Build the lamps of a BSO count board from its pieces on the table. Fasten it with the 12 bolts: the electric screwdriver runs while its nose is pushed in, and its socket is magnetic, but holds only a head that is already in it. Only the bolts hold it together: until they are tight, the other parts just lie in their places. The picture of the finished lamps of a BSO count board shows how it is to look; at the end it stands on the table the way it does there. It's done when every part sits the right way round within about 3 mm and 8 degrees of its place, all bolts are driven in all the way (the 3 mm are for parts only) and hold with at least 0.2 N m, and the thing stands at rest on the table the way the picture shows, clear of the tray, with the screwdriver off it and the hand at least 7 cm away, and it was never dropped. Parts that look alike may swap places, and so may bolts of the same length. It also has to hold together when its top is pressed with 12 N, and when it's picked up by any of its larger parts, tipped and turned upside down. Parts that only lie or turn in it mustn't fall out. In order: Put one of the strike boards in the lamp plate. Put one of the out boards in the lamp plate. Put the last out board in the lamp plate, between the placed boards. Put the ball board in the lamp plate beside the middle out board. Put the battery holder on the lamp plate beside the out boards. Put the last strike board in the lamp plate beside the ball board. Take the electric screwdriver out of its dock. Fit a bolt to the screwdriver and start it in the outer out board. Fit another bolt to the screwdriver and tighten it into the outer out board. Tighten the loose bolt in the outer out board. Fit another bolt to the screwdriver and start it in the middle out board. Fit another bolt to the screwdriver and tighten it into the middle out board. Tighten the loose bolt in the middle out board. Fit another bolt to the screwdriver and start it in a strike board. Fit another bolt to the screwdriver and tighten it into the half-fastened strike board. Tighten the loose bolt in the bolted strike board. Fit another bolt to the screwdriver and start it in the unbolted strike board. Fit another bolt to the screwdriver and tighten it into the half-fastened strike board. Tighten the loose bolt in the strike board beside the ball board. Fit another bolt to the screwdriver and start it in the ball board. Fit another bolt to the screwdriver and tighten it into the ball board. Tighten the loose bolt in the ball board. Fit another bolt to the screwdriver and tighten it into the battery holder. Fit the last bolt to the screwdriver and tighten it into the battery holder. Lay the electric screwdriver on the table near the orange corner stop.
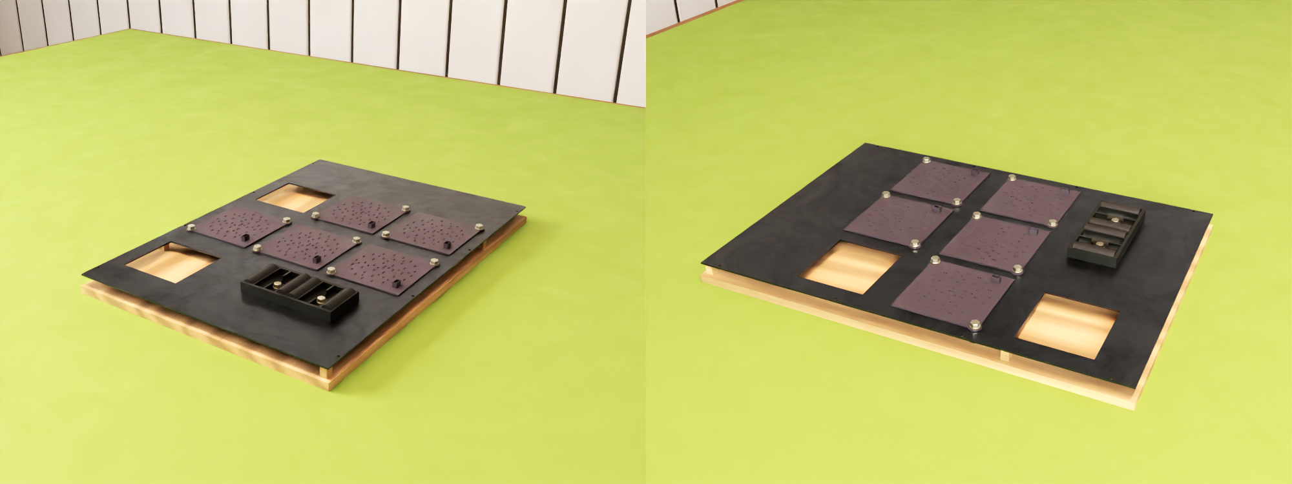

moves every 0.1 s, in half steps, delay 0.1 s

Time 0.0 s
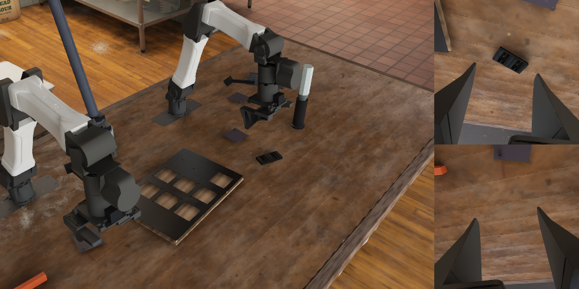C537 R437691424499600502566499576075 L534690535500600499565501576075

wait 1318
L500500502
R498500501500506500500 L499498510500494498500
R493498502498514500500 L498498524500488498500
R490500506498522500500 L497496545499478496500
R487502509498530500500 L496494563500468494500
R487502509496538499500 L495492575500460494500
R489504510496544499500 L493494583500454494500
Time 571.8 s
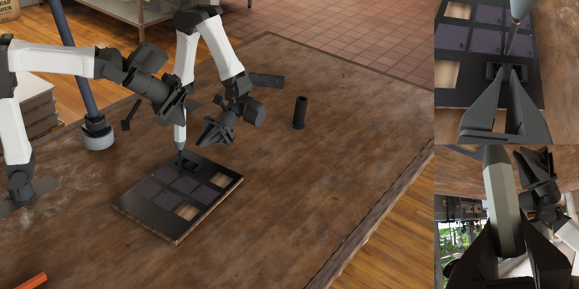C537 R481671501570565531461498592034 L493699513440551439424488564012

R427626477489504553500
R427626477
hold
R427626479
hold
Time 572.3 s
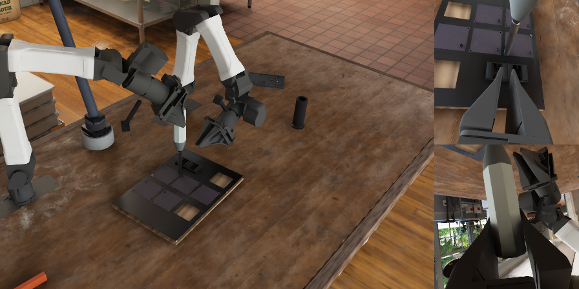C537 R481672501570565531461498592034 L493699513440551439424488564012

hold
hold
hold
hold
hold
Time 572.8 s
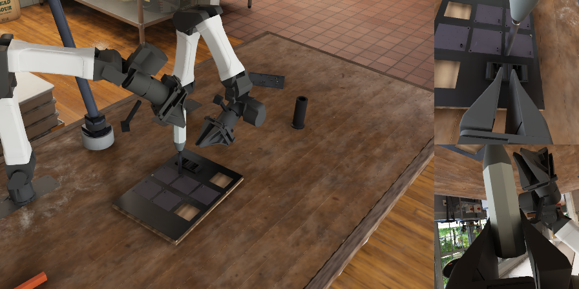C537 R481672501570565531461498592034 L493699513440551439424488564012

hold
hold
hold
hold
hold
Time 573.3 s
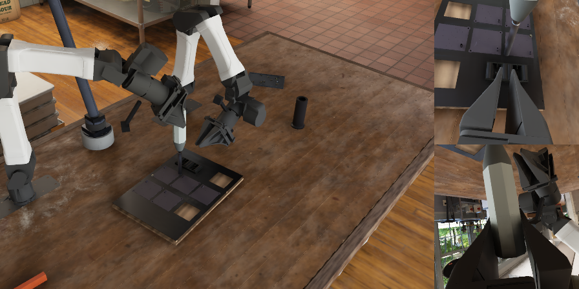C537 R481672501570565531461498592034 L493699513440551439424488564012

R429622480488504555500
hold
hold
hold
hold
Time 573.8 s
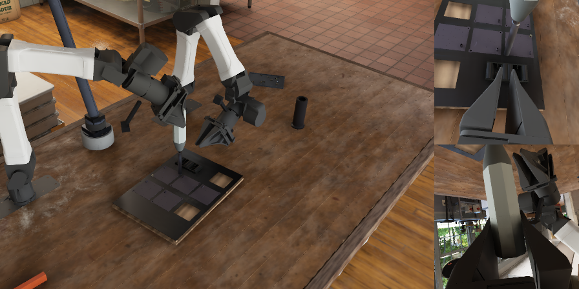C537 R481672501570565531461498592034 L493699513440551439424488564012

hold
hold
hold
hold
hold
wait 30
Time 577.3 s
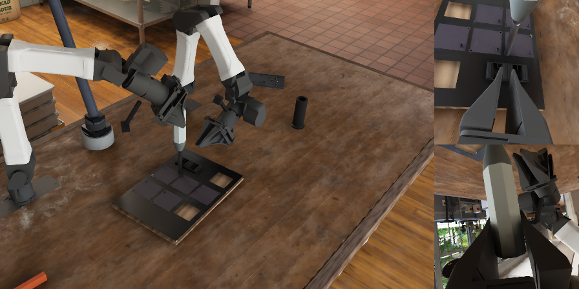C537 R481672501570564531461498592034 L493699513440551439424488564012

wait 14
R433610481489504551500
R438598482491502545500
R450580485492502539500
R464560487495502530500
R477538486498502522500
R490522483502502515500
R501512473512502511500
R507508463518502509500
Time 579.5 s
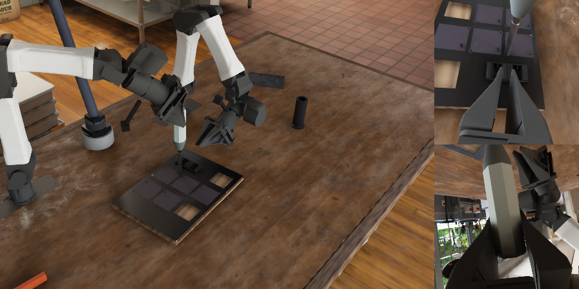C537 R481671500569563534460494592034 L494699513440551439424488564012

R515504448527502507500
R522506438532504506500
R527508428534504505500
R529512425534504505500
R529512427532504502500
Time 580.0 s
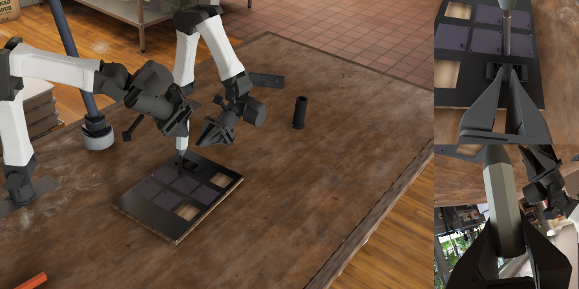C537 R484671489566556549462469587034 L494699513440551439424488564012

R527510433531504500500
R524500446524502496500
R522488462518500492500
R518472480511498490500
R513454491507496489500
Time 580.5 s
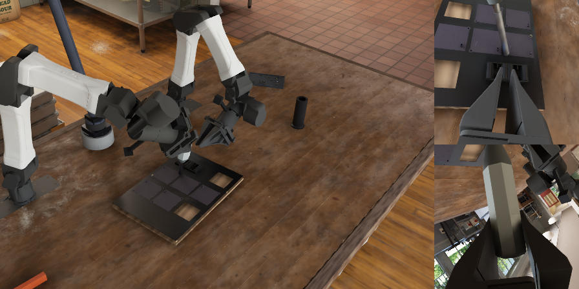C537 R486673481564548560464450579034 L494699513440551439424488564012

R511440499505496487500
R510428501
R511428505504494483500
R511430505
R511440507
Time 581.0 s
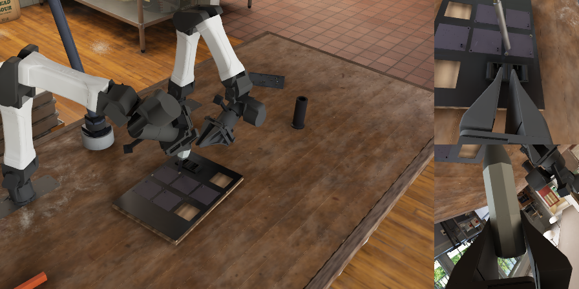C537 R486669481564548560464449578034 L494699513440551439424488564012

hold
hold
hold
hold
R509452506
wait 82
L503502505502498499500
L507502514502496499500
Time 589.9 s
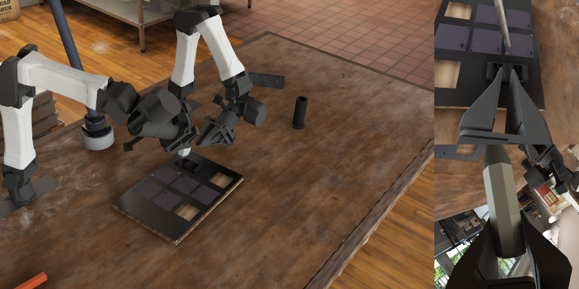C537 R486668481564548560464449578034 L494699513440551439424488564012

L516500527507490496500
L532496545512482493500
L548490562515476489500
L564488574517470490500
L570486580521468491500
